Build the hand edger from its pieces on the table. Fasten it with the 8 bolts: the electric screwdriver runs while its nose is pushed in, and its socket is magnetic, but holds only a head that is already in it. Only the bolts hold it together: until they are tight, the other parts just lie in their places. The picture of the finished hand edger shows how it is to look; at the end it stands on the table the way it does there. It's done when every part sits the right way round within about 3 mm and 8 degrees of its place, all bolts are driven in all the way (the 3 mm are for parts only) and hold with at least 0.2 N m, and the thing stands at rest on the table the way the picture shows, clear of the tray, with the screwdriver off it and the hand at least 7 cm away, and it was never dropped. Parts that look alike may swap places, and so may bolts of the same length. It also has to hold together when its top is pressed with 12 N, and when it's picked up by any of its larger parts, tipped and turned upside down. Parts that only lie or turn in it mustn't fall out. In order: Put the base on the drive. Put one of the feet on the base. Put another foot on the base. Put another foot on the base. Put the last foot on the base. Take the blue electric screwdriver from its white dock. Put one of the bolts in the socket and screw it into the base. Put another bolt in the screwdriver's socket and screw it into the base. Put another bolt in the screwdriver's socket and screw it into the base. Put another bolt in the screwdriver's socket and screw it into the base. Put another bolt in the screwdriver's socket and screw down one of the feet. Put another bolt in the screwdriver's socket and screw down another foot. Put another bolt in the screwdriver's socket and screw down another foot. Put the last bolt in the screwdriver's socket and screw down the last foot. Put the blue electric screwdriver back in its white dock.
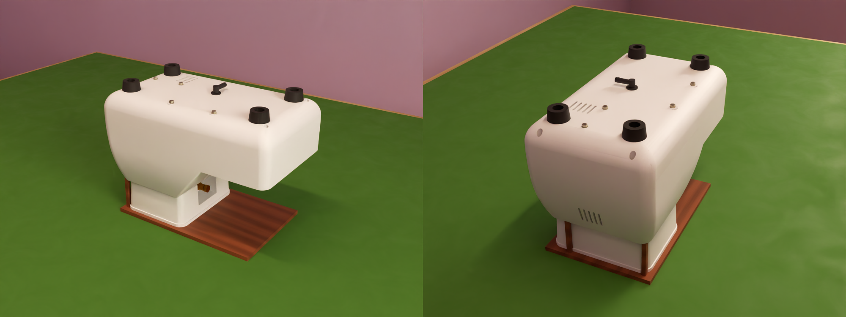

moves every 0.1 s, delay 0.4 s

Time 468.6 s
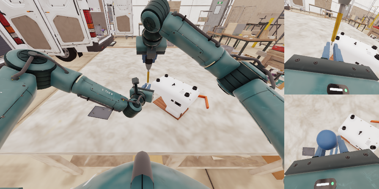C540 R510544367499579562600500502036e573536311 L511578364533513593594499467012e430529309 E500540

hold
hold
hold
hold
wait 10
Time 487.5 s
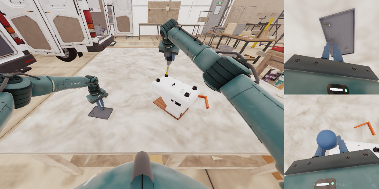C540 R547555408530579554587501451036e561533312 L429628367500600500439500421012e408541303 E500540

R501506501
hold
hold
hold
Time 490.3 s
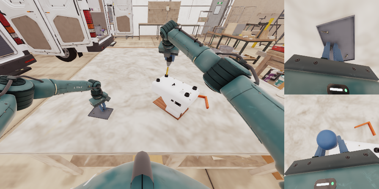C540 R547556408530578554587501451036e562534312 L432633365501600500438500422012e409543303 E500540

hold
R501507501
hold
R501506501
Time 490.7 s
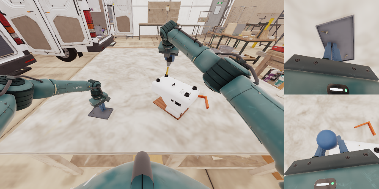C540 R547556408530578554587501451036e562534312 L432633364500600500438500422006e408543303 E500540

L500501498
L499500496
L498500494
L497501494
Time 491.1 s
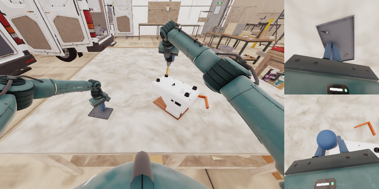C540 R547557408530578554587501451036e562534312 L432633364500600500438500422006e409543303 E500540

hold
L499501499500500500505
R501507501
hold
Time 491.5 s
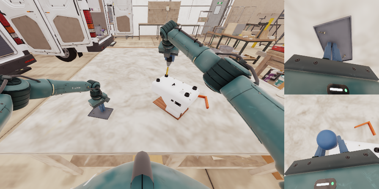C540 R547556408530578554587501451036e562534312 L431633362500600500438500422006e406542301 E500540

hold
hold
L500497500
L500493501
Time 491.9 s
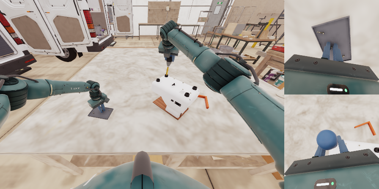C540 R547557408530578554587501451036e562534312 L431633362500600500438500422011e406542301 E500540

L497490504
L494491506
L492493508
L492495507
L495498505
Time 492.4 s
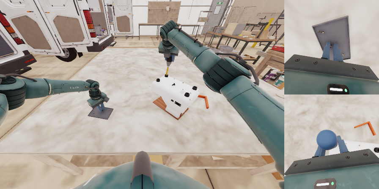C540 R547557408530578554587501451036e562534312 L430631362500600500438500422011e405541301 E500540

hold
hold
hold
hold
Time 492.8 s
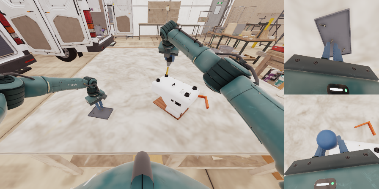C540 R547557408530578554587501451036e562534312 L427628364500600500438500422011e405541301 E500540

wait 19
L500501501500501500503
L500504501500505500500
L501508501499508500496
L501510501499509500500
L501509501500509500500
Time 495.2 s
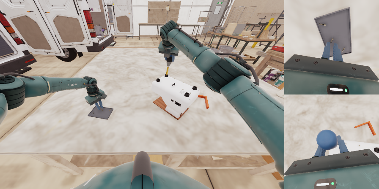C540 R547557408530578554587501451036e562534312 L427628365500600500437500422015e405541301 E500540

L500507501
L500507501
L500505501
L500503501
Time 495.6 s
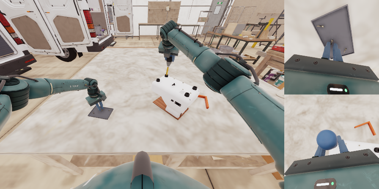C540 R547557408530578554587501451036e562534312 L427631365500600500428500430011e406543301 E500540

hold
L500502500500500500489
hold
hold
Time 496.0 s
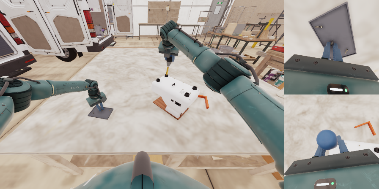C540 R547557408530578554587501451036e562534312 L427633365500600500427500431011e407544302 E500540

L501502501
hold
hold
hold
hold
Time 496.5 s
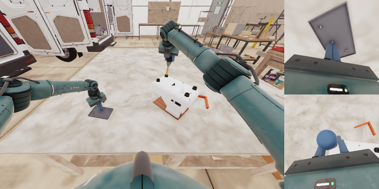C540 R547557408530578555587501451036e562534312 L427633365500600500427500431001e407544302 E500540

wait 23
R500506501 L501501501
R500504501 L501498501
R500501501 L502492501499500499500
R501496501 L504483500498499496500
R500490500499499500500 L509476499496497493500
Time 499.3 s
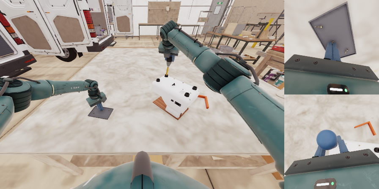C540 R547557408530578554587501451036e562534312 L427633365500600500427500431002e407544302 E500540

R498482498500497500500 L516473497494495489500
R495473494501495500500 L523473497493493487500
R492472491501493500500 L529476498493493485500
R488474488500491500500 L535480499492493484500
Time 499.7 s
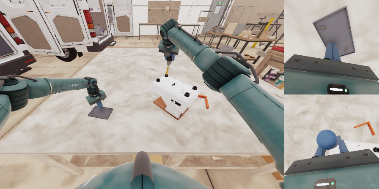C540 R547555407530579553587500451036e561533312 L429627364506600497429502430002e405542300 E500540

R483476484500490500500 L537484499492493485500
R480478480500489500500 L538486499493493485500
R479481478500488500500 L539488498493493484500
R479485476500488500500 L539489498492493484500e510507505
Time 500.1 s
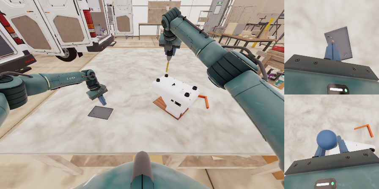C540 R544544404524579557592501460036e564529311 L441616364527595488437508423002e407542301 E500540

R477490475500488500500 L540490498492493484500
R476492475500488500500 L541490499493493485500
R475493474500488500500 L541489499493493484500
R476495473499488500500 L540489499493493484500
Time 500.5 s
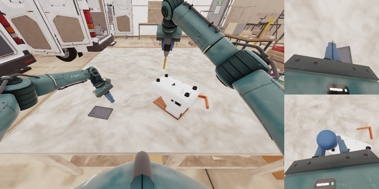C540 R535536395514579560597501476036e570529311 L458610363550585482448512415002e411544303 E500540

R477498473499489500500e507503500 L538489499493492485500
R476501473500489500500 L539489500492493484500
R477505474500488500500 L538488501492493484500
R478509477499489500500 L537489500492493485500
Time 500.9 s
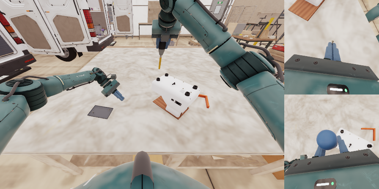C540 R525532384503579562600500494036e573531311 L475605363569569480460513409002e415548305 E500540

R480509481500490500500 L537484501493493485500
R483511482500490500500 L536481500493493484500
R488513487500492500500 L534478500493492484500
R492514492500494500500 L529475500493493485500
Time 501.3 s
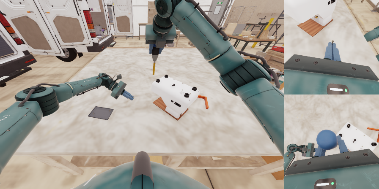C540 R516536373493579561599500511036e574536311 L491603363585549481473510404002e419556306 E500540

R495513495500496500500 L523473500493494487500
R498511497 L516475501495495489500
R499509499500499500500 L509478500496496491500
R499506500 L504483499498497494500
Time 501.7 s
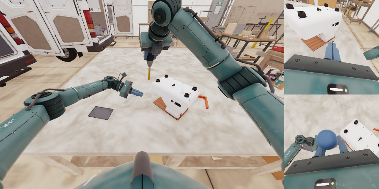C540 R510542367486579560597500523036e576541311 L506593363595527487485504401002e422561305 E500540

R500502500 L501490500
R500501500 L500495500
R500500500
L500499500
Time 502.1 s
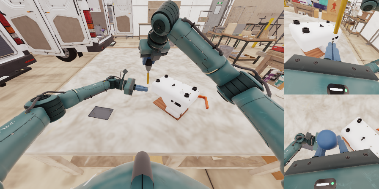C540 R509546367485579560597500525036e576544310 L511584363599513491491500400002e420562304 E500540

hold
hold
hold
hold
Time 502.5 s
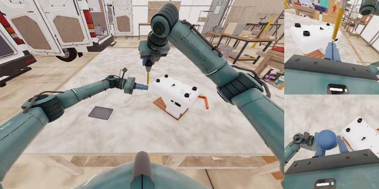C540 R509547367485579560597500525036e577544310 L511582363599513492492500400002e420562304 E500540

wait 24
L500499500
L499498500
L499496500
L499496500
L500496501
L500496501
L499497500
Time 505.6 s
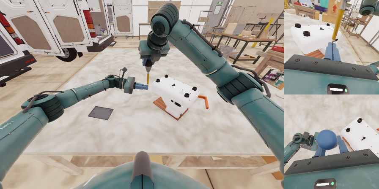C540 R509547367485579560597500525036e577544310 L511582364599513492492500400002e419561304 E500540

hold
L499498499
L501498499
L502498499
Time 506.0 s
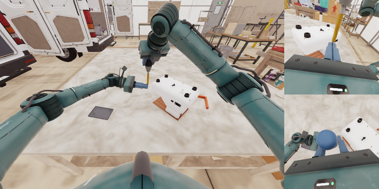C540 R509547367485579560597500525036e576544310 L510580364599513492492500400002e419561304 E500540

L502498501
hold
L499499501
R500500499499500501500 L498499500
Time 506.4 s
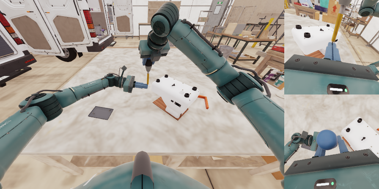C540 R509546367485578560597500525036e577544310 L510580364599513492492500400002e419560304 E500540

hold
L500499500
hold
hold
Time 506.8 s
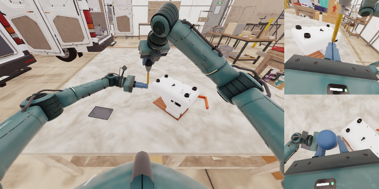C540 R509546367485578560597500525036e577544310 L510580364599513492491500400002e419560304 E500540

L500499500
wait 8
R499499500
R499499500499497500500
R498499499500489500500
R499499499500483500500
R499499499499481500500
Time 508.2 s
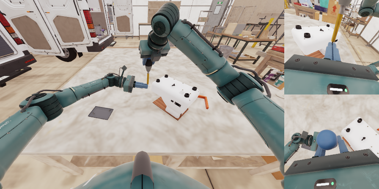C540 R509546367485578560597500525036e577544310 L510580364599513492492500400002e419560304 E500540

R499499499499481500500
R499499499500480500500
R499499498500480500500
R499499499500481500500
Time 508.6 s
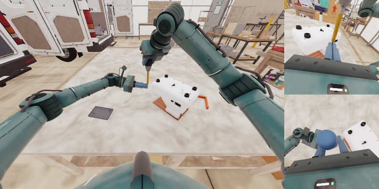C540 R508546367473579555590500544036e580546310 L510580364599513492492500400002e419560304 E500540

R499499499500481500500
R499499499500481500500
R499499498500481500500
R499499498500481500500
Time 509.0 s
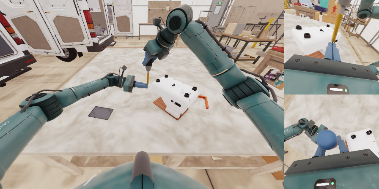C540 R508546366458579545573500568036e582548309 L510580364599513492492500400002e419560304 E500540

R499499498500481500500
R500499498500481500500
R500499498500481500500
R500499498500481500500
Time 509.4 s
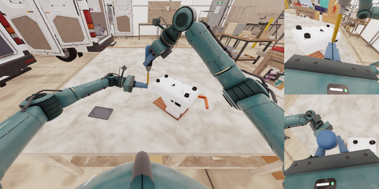C540 R507546365446579529548500588036e582548309 L510580364599513492492500400002e419560304 E500540

R500499498500484499500
R500499499500491499500
hold
hold
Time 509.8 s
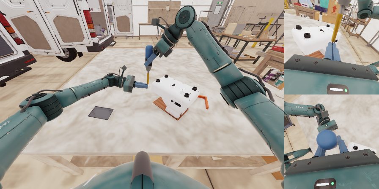C540 R507546365440578515524501597036e579547310 L510580364599513492492500400002e419561304 E500540

R500498500
hold
hold
hold
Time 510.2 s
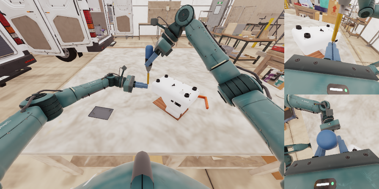C540 R507546364439579510516500599036e578546310 L510580364599513492492500400002e419560304 E500540

R500499499
hold
hold
R500499500
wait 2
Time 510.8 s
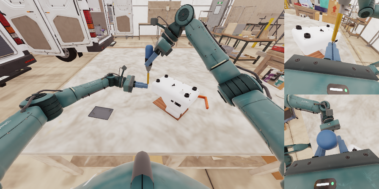C540 R507546364440579510517500599036e578546310 L510580364599513492492500400002e419560304 E500540

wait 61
L500499500
L500498499
L501497499
hold
L502498500
L501498501
L500498501
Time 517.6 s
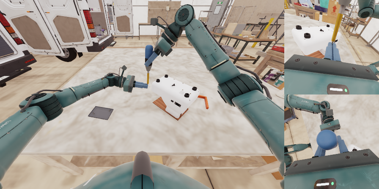C540 R507546364439579510517500599036e578546310 L510580364599513492492500400002e419560304 E500540

L498497501
L498498500
L499498499
L501499499499500499500
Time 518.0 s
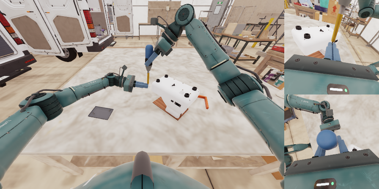C540 R507546364440579510517500599036e578546310 L511579364599513492492500400002e419560305 E500540

R500501500500500500500
L501499501
hold
hold
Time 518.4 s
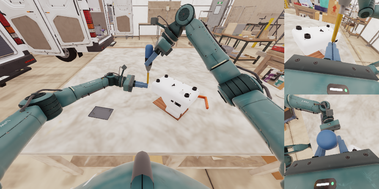C540 R507546364439579510517500599036e578546310 L510579364599514492492500400002e419560304 E500540

R500500499
hold
hold
hold
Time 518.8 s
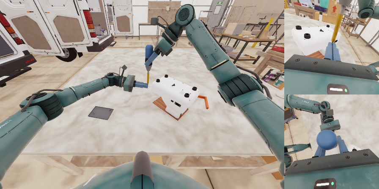C540 R507546364439579510517500599036e578546310 L511579364599513491491499400002e419560305 E500540

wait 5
R500499500
R500498500499502500500
R500498501500510500500
R500499501500516500500
R501499502500519501500 L500500499
R501500502500520501500
R501499502500520500500
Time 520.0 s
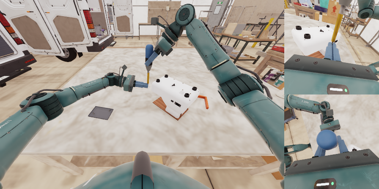C540 R507545365440579512519500598036e579546310 L511579364599513491491499400002e419560305 E500540

R501499501500519500500e506498498
R502499501500519501500
R502499501500519501500
R501499501500519500500
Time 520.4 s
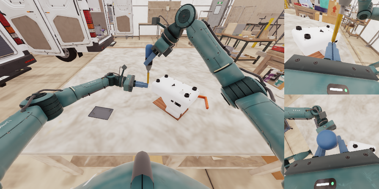C540 R508545365445579528546500589036e581548309 L510579364599513492492499400002e419560305 E500540

R501498501500519500500
R501498500500519500500
R501498500500519500500
R501498500500519500500
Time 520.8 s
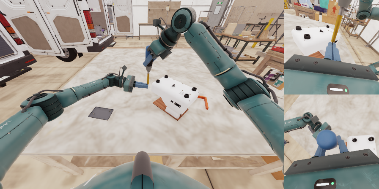C540 R508547366455579542569501572036e583548308 L511580364599512491491499400002e419561305 E500540

R502498501500519500500
R502498500500519500500
R501498500500517500500
R501498500500510500500
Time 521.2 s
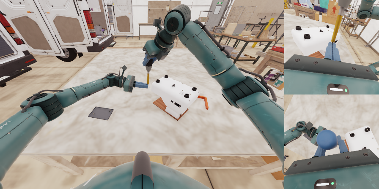C540 R509547367469579553587500550036e580546309 L511580364599512491491499400002e419561305 E500540

hold
R500497499
hold
hold
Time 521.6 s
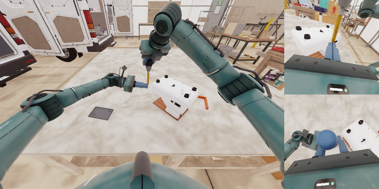C540 R509546367485579559597500525036e576544310 L511580364599512491491499400001e420561305 E500540

hold
hold
hold
hold
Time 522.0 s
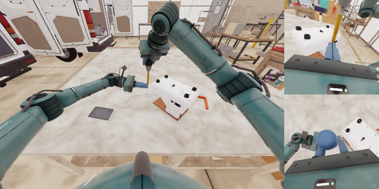C540 R509546367485579559597500525036e576544310 L511580364599512491491499400001e419561305 E500540

hold
hold
hold
hold
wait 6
